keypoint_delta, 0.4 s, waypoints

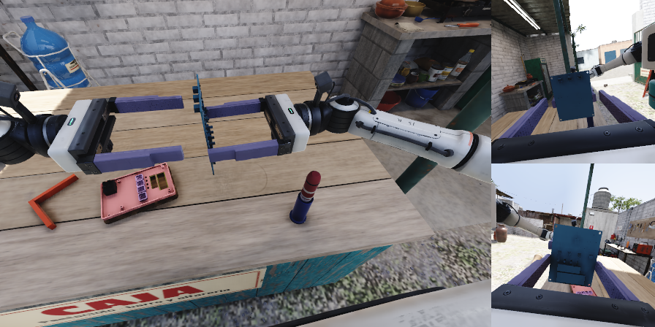R -63 256 300, -98 1 -20, -20 0 98, 111. L -122 230 287, 98 4 19, 19 2 -98, 128. Base. Camera 557, 0 76 65, 100 0 0

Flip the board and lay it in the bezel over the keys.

R500500500498501509502501490 L540505508500488501498492501 B500500500
